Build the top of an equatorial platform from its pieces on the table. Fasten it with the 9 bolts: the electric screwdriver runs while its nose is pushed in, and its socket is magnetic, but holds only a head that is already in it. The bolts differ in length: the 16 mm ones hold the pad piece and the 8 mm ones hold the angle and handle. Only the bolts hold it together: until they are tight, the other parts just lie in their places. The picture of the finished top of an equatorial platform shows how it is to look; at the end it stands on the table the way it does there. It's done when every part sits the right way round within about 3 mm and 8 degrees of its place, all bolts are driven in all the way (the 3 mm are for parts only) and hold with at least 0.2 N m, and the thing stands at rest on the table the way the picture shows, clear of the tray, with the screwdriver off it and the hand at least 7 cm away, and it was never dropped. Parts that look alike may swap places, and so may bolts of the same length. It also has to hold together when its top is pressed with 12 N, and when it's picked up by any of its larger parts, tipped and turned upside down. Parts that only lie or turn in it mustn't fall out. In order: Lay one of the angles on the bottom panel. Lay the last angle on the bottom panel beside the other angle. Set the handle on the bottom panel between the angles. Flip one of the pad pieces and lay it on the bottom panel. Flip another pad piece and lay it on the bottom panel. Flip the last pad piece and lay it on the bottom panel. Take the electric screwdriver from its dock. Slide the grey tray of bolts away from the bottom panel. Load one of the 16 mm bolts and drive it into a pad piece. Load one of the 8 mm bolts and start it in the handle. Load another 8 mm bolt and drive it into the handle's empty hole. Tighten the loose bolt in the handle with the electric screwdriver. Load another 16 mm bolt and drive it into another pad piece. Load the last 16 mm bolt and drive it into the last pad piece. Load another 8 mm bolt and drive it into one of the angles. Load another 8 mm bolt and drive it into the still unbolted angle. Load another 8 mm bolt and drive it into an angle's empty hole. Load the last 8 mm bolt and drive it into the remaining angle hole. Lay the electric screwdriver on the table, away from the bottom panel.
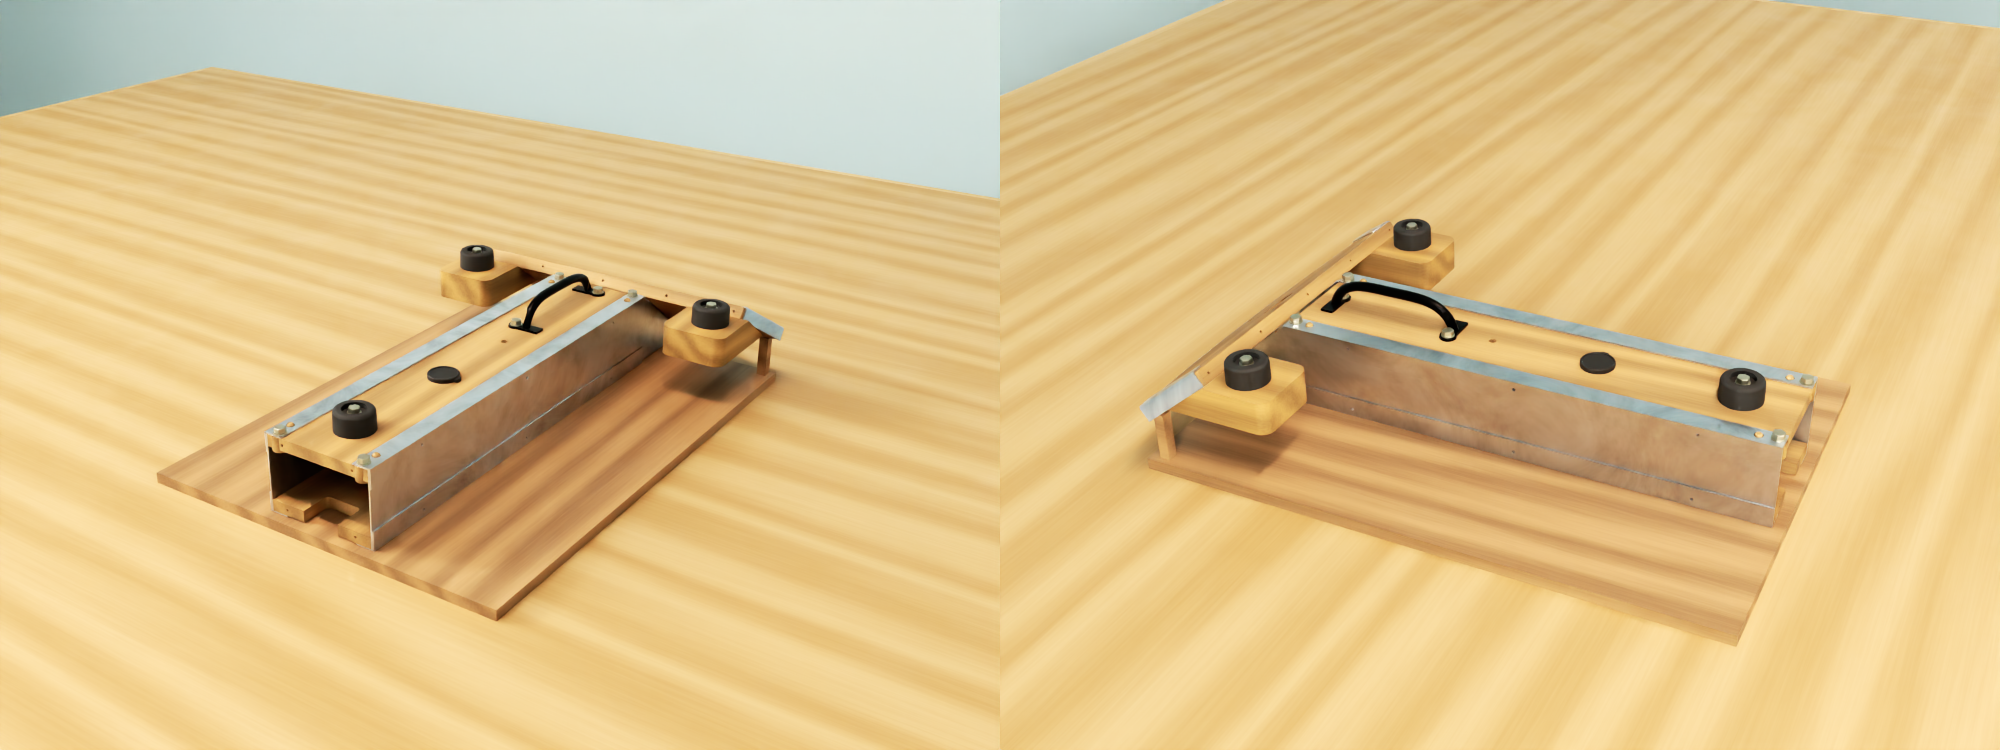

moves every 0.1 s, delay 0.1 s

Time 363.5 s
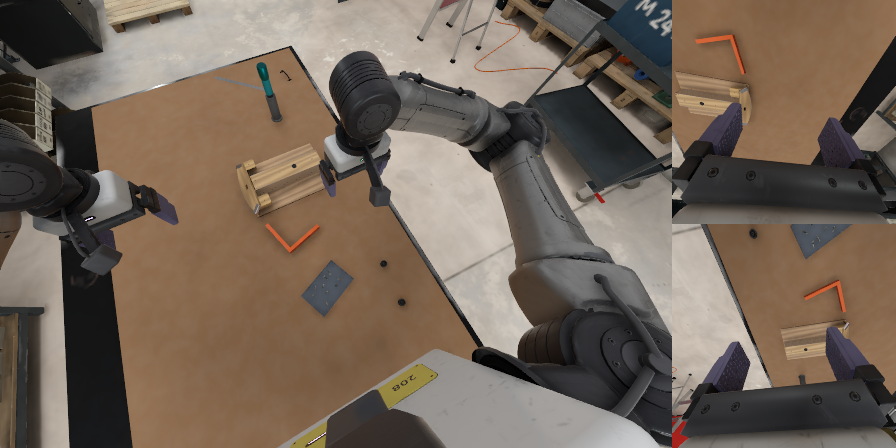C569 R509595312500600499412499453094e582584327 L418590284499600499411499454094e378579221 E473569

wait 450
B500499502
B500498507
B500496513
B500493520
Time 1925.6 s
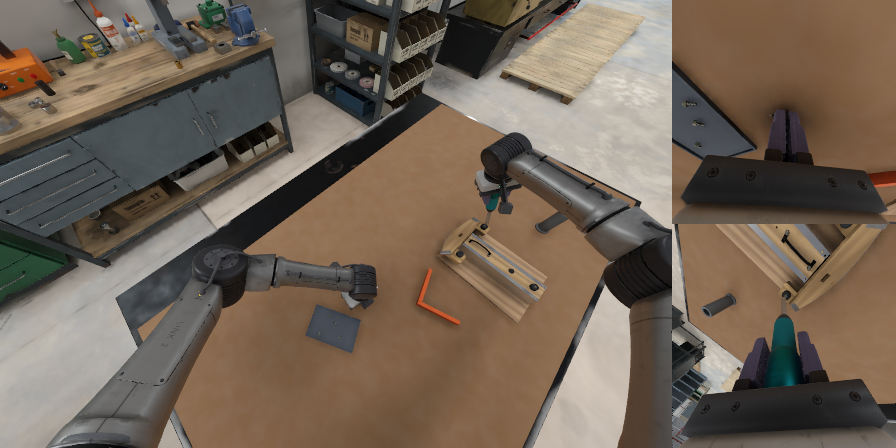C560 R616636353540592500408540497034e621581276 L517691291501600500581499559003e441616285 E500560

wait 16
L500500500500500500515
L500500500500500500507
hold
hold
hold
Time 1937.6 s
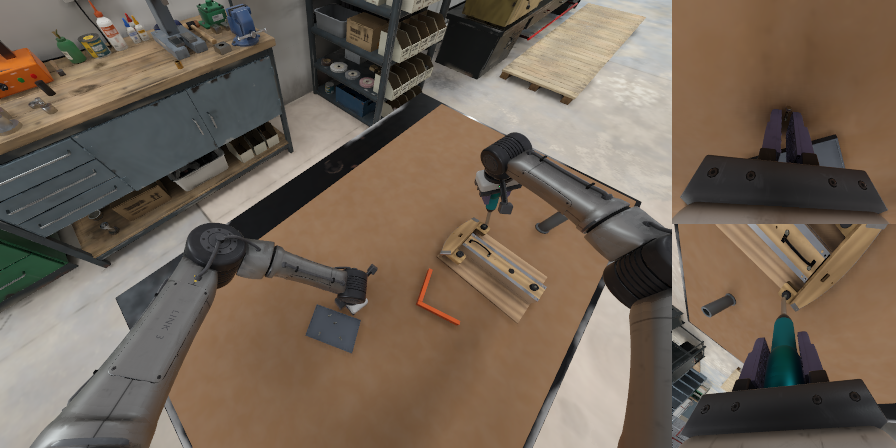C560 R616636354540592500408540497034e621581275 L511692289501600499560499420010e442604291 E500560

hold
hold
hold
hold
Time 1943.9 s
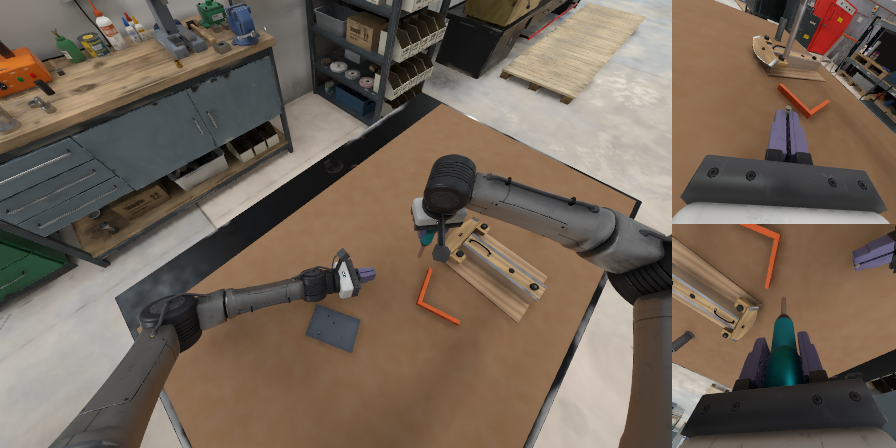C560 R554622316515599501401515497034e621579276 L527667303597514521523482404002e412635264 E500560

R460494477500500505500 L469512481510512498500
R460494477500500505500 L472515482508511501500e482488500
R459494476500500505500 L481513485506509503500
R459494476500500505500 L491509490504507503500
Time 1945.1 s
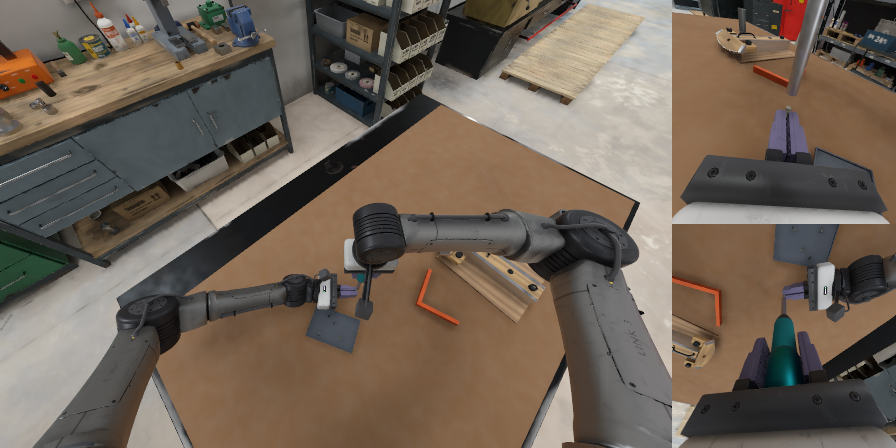C560 R516621291499600502400499499034e598584287 L516672291599513499499499400002e403628263 E500560

hold
R500500500
hold
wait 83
R499501500
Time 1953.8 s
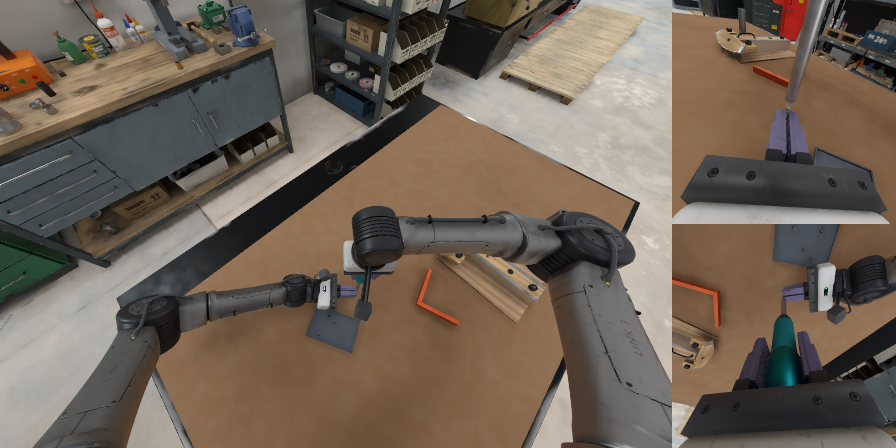C560 R516623291499600502400499499034e598585287 L516672291599513499499499400002e403628263 E500560

R499503500
R499504500
R500504500
R500504500
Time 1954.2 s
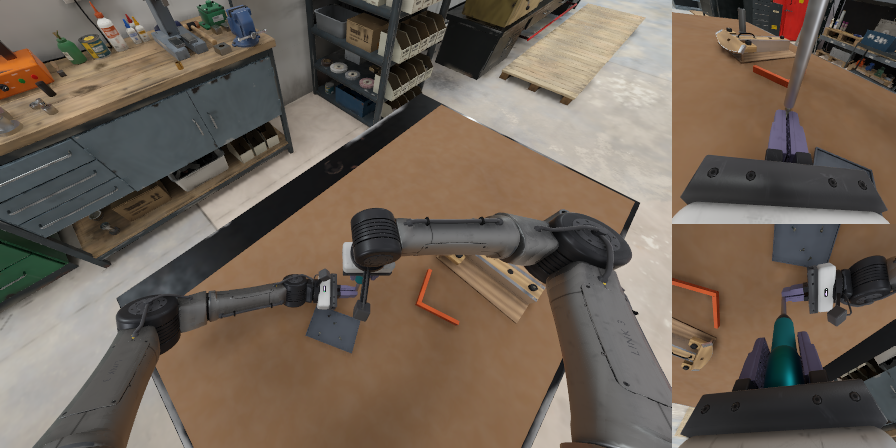C560 R515624291499600502400499499034e597586287 L516672291599513499499499400002e403628263 E500560

R500503500
hold
R500501501
hold
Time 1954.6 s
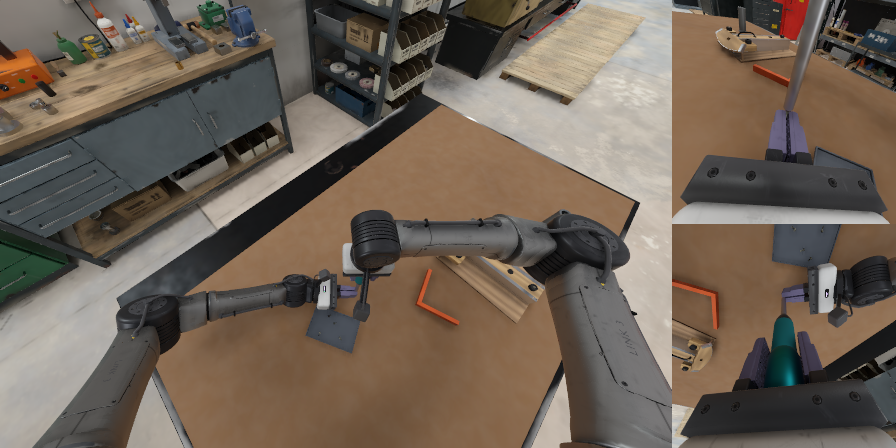C560 R515625291499600502400499499034e597587286 L516672291599514499499499400002e403628263 E500560

hold
hold
L500498500
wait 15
R500503500
R500505500
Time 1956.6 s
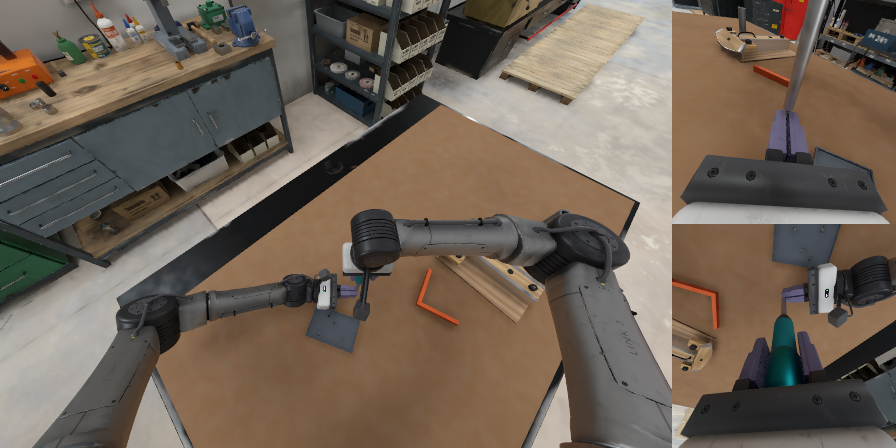C560 R515625291499600501400499499034e597586286 L516672291599514499499499400002e403628263 E500560

R500506500
R500507500
R500506500
hold
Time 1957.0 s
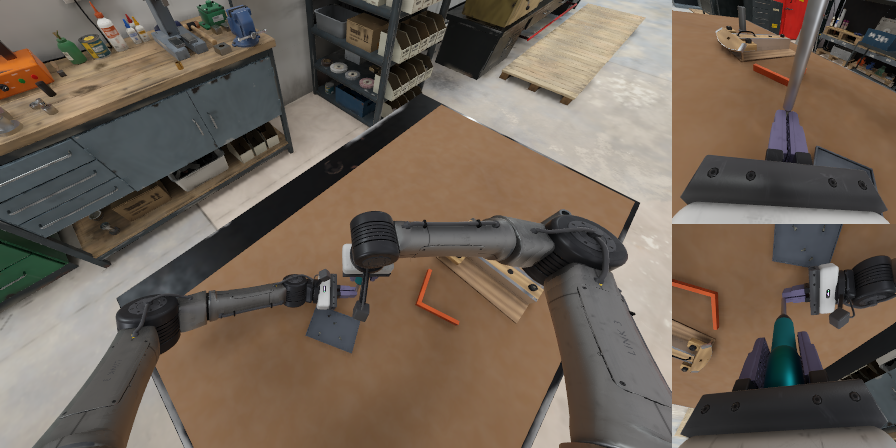C560 R515627291500600501400500499034e597587286 L516672291599514499499499400002e403628263 E500560

hold
hold
hold
hold
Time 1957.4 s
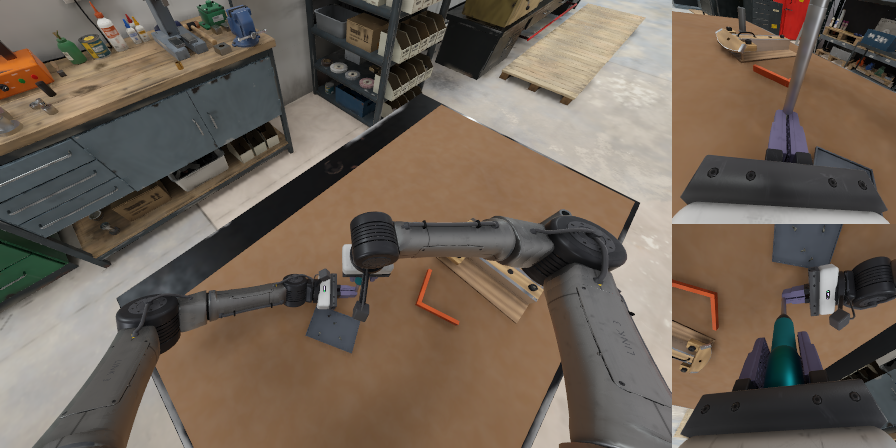C560 R515627291499600501400499499034e597587286 L516672291599514499499499400002e403628263 E500560

R500500500
R500498501
R500498501
L500499500
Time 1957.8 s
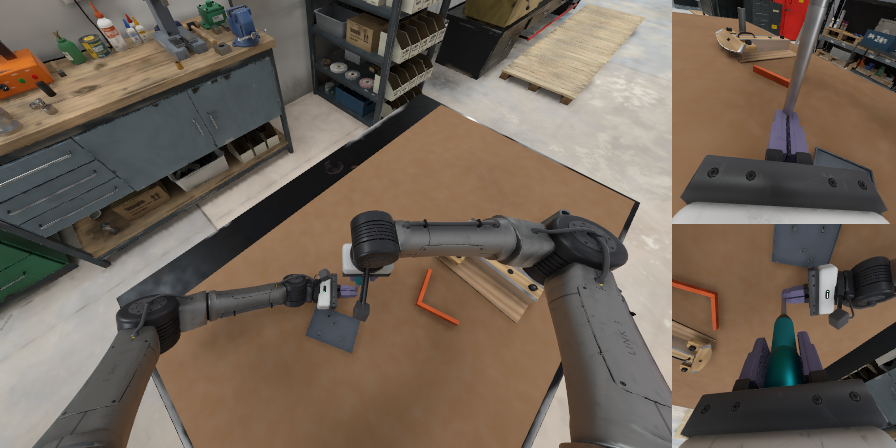C560 R515626291499600501400499499034e597587286 L516672291599514499499499400002e403628263 E500560

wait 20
L500500500500500500515
L500500500500500500510
hold
hold
hold
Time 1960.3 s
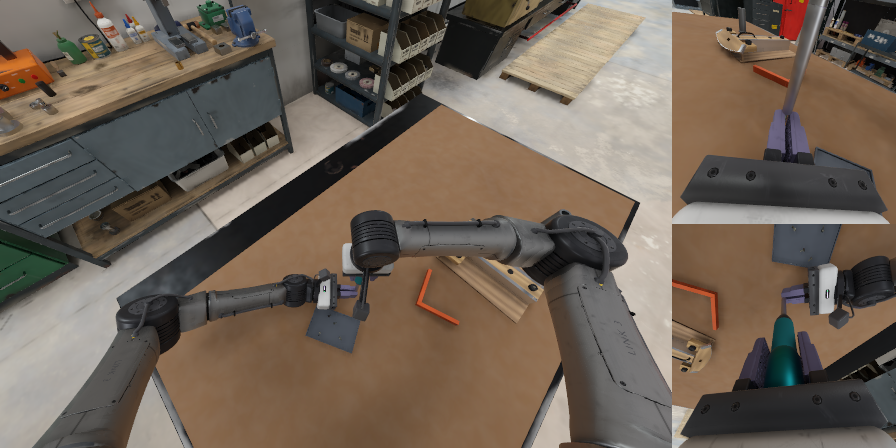C560 R515626291499600502400499499034e597587286 L516672291599514499499499400008e403628263 E500560

hold
hold
hold
R500499500
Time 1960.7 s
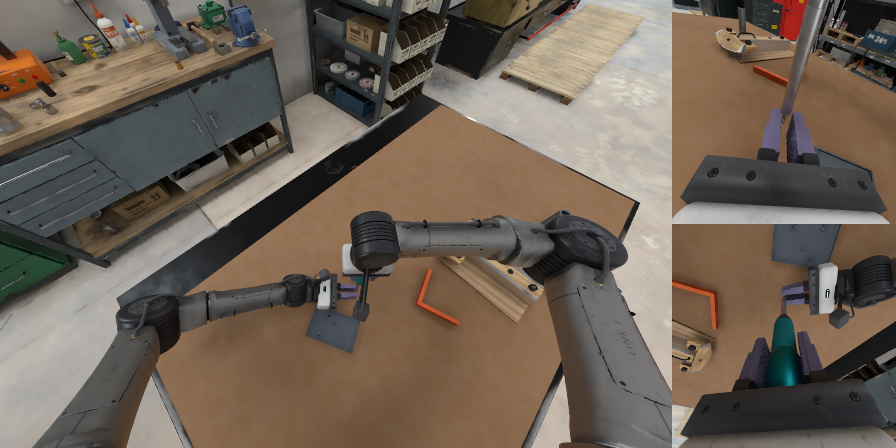C560 R515626291499600502400499499034e597587286 L516672291599513499499499400012e403628263 E500560

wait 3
L499500500
R500498500 L497501501
R500496499 L495501501
R500492499 L491502501
R500489500 L487503501
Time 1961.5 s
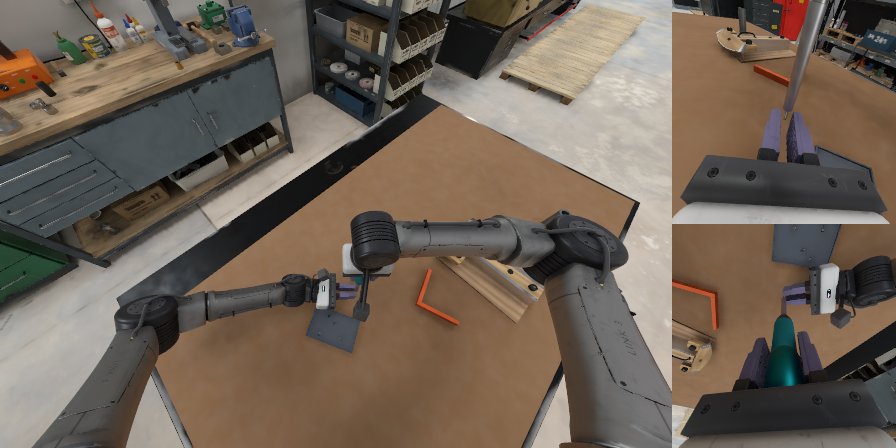C560 R515626291499600502400499499034e597587286 L515672291599513499499499400012e402628263 E500560

R499487501 L485504501
R499487500 L486503500
R500490500 L489503500
R500493500 L493502500
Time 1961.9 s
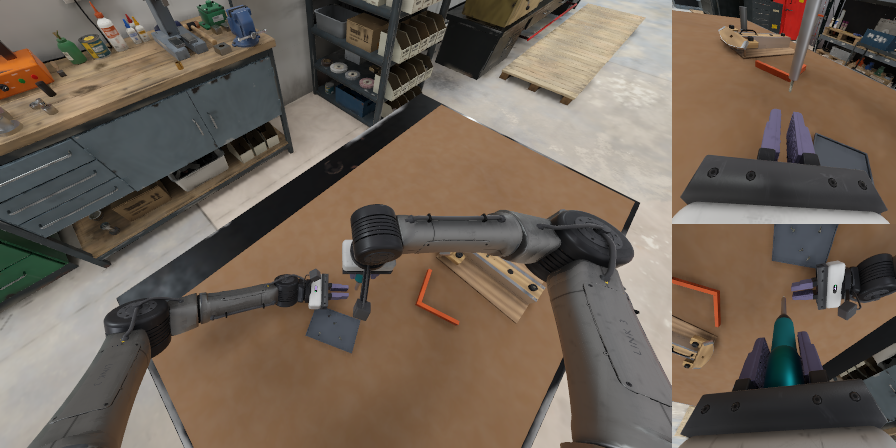C560 R515621291499600502400499499034e597584287 L509673291599514499499499400012e399628261 E500560

R499495501
hold
hold
hold
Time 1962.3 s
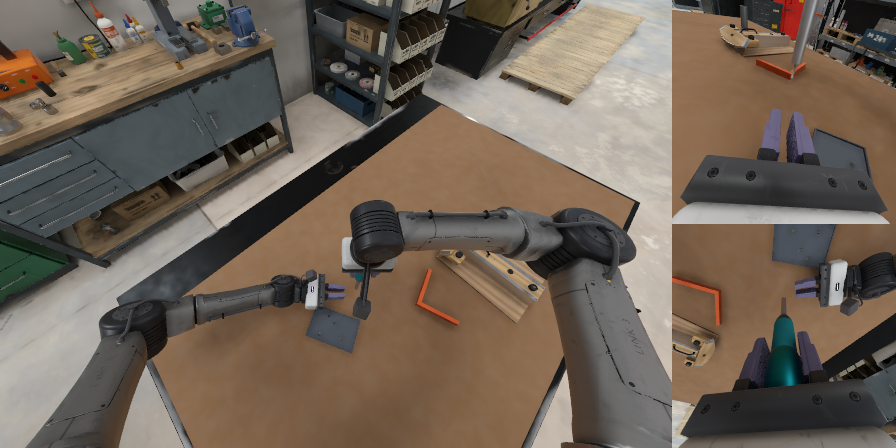C560 R515619291499600502400499499034e597583287 L507674291599513499499499400012e397627260 E500560

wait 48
R501499500 L500499500
R504500501 L502498498502502499500
R508500503 L504497495504504499505
R515499506 L508494489508508500500
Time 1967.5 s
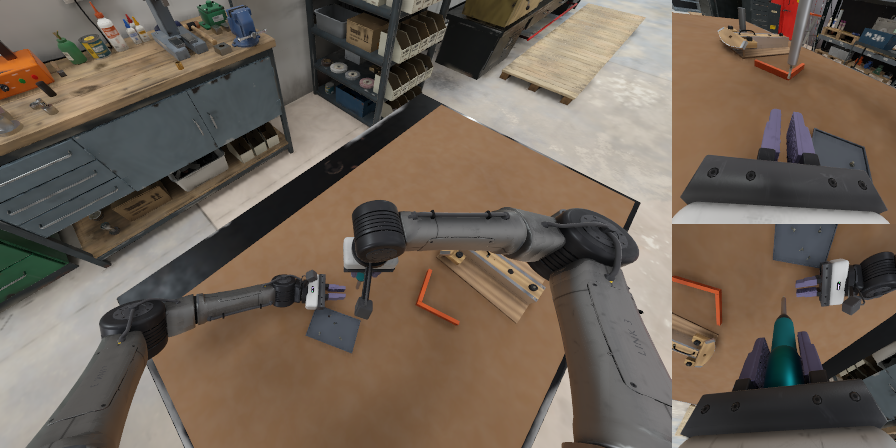C560 R516619291499600502400499499034e597583287 L507673290599513497497501400012e398627260 E500560

R523499509 L512492483512512500500
R531500511 L515491478515516499500
R537501512 L516492473518520498505e513489519
R540501514 L514493470521522499497
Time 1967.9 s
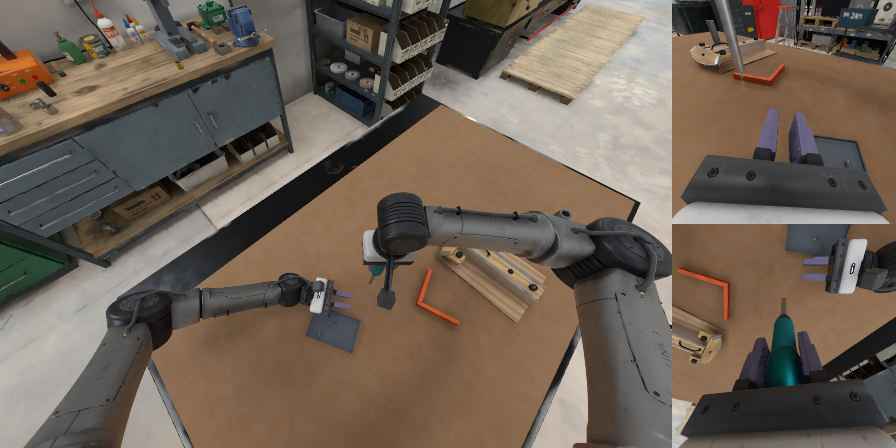C560 R527619295499600502400499499034e606583282 L513670282597514480477521405017e400625264 E500560

R541500517 L512494469522524499500
R541499517 L508497469522525499500
R541499516e528492477 L506499471522525499500
R543500514 L503501475522524499500
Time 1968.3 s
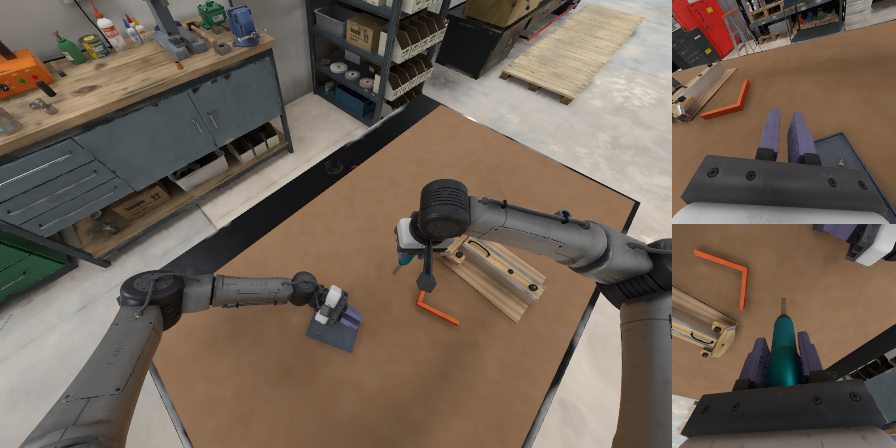C560 R545620302499600502400499499034e620581273 L517668268585524453447550431014e407619273 E500560

R546501514 L500502478521523500500
R544501514 L498504480521523500500
R542501516 L496506482522525500500
R543502517 L494507485522525501500
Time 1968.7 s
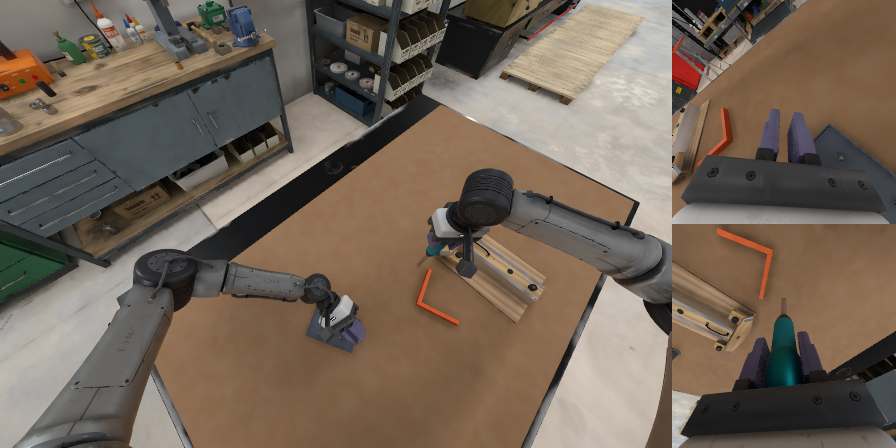C560 R565621309499600502400499499034e631579262 L517670258565542436430567473014e415611282 E500560

R544503517 L492507489522525501500e520480515
R543503515 L490508492523525501500e516486510
R541503514 L489509495523524501500
R541503514 L489508501523524501500e519480511
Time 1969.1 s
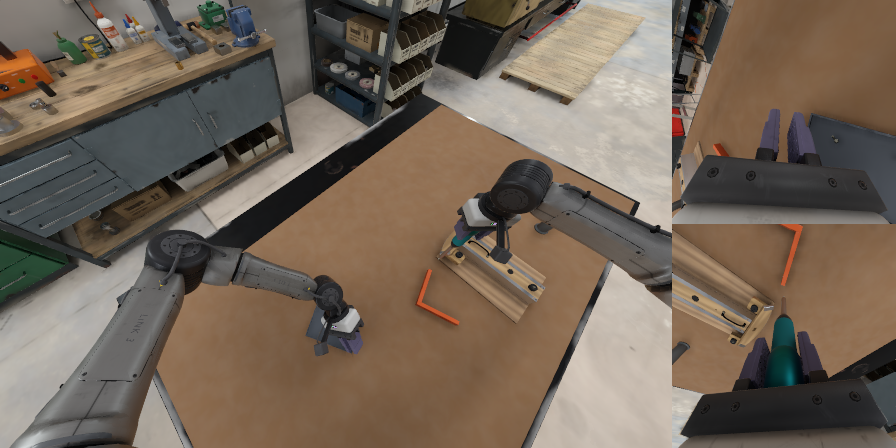C560 R584622316499600502400499499034e638578253 L513673253539566435429566525014e424603288 E500560

R540504514 L489507506523524502500e518481510
R533506511 L490506509522523502500
R525509508 L490505512521522502500
R515510505e501499498 L491503516522521502500
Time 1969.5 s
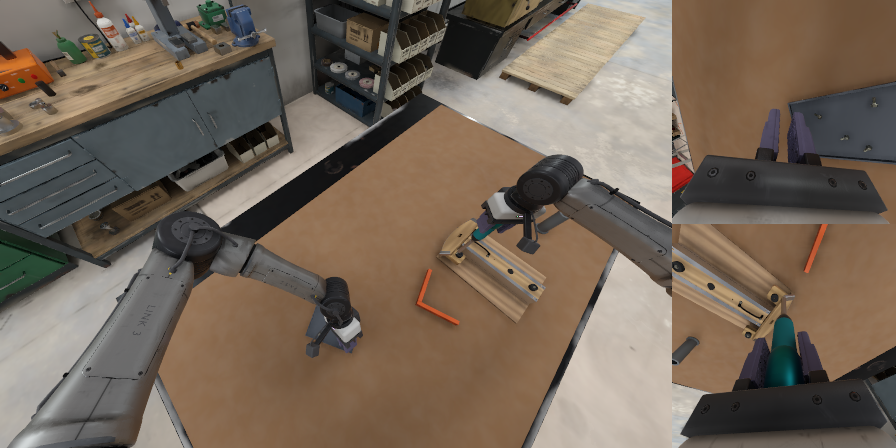C560 R600625321499600502400499499034e640578249 L509676255517586452445549568014e432594293 E500560

R508510503 L493503519523522502500
R504507502 L494504521523522502500
R502505501 L495505522521520502500
L497506519518516501500e513495501
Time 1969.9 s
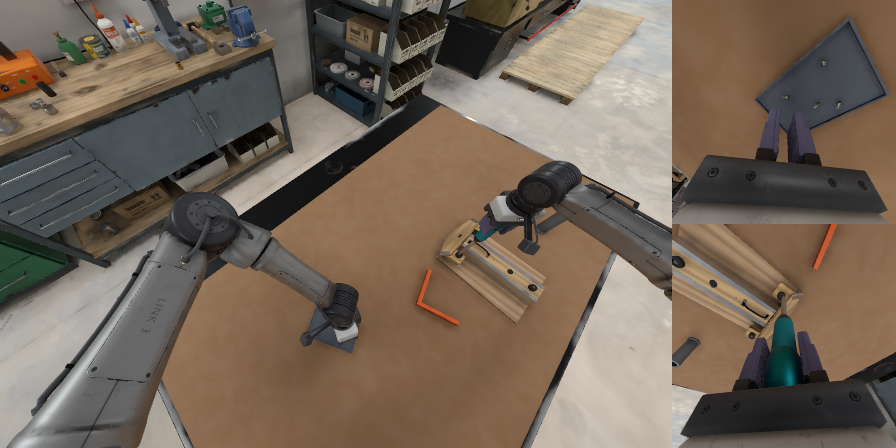C560 R603630322500600502400500499034e641579248 L505678264503598481471519594014e443583296 E500560

L499508515514512501500e504507499
L499510510509508501500
R500499500 L500510507506505501500
L501510503503503500500
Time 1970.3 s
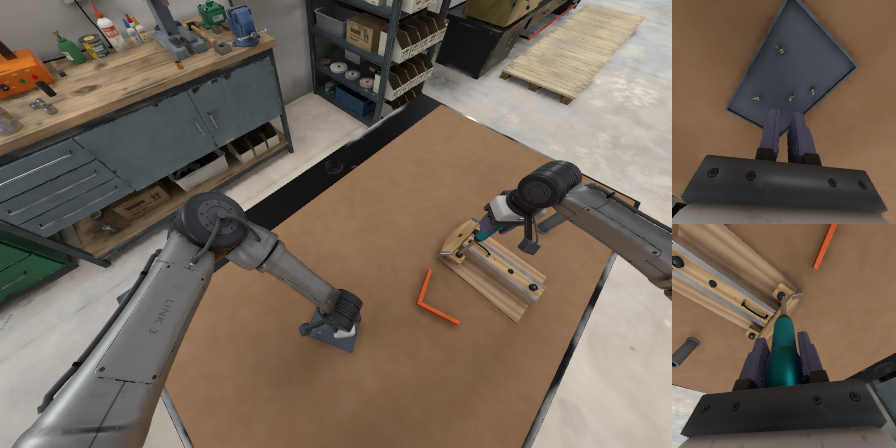C560 R603629322500600502400500499034e641579248 L504682270500600499487501599014e447583296 E500560

L501507500501501500500
hold
L500500500
hold
hold
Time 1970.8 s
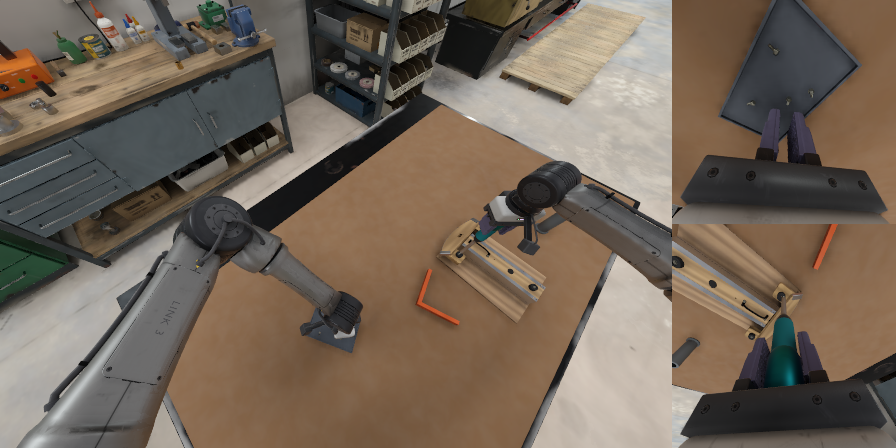C560 R603630322500600502400500499034e641579248 L505684270500600501489499599014e448585295 E500560

hold
hold
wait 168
R502500501
R504502501
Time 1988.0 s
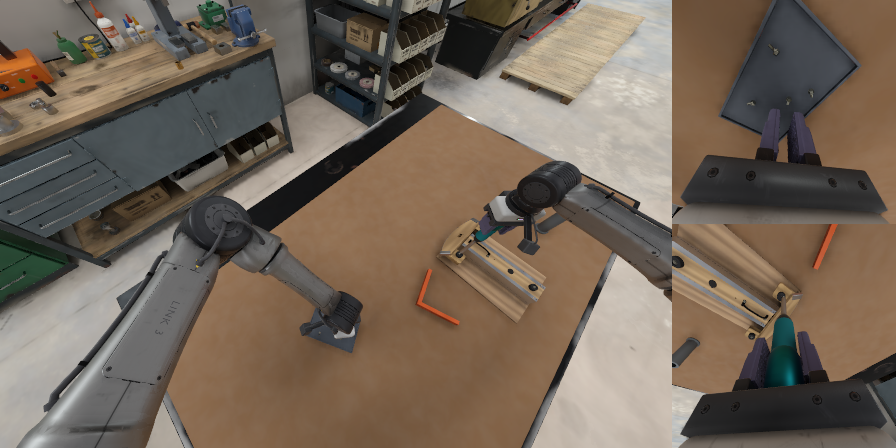C560 R603630322500600502400500499034e641579248 L504684270500600501489499599014e448585295 E500560

R504503501
R504503501
R502502501
R500502500
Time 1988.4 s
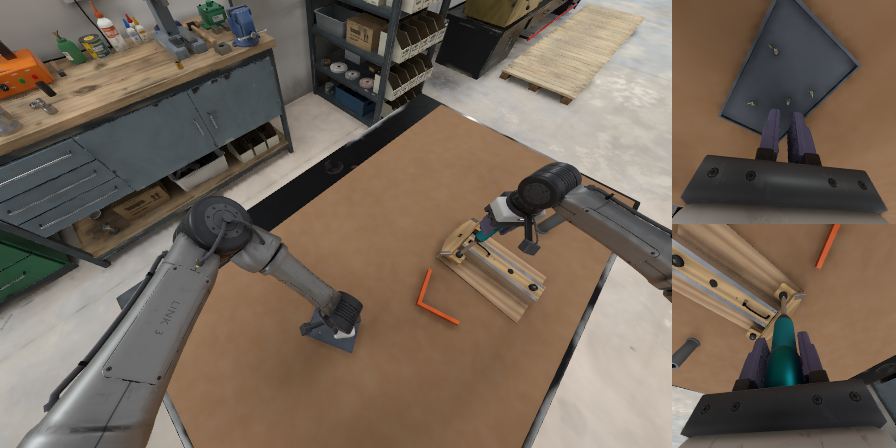C560 R605631323500600502400500499034e641579248 L504684270500600501489499599014e448585295 E500560

hold
hold
hold
hold
hold
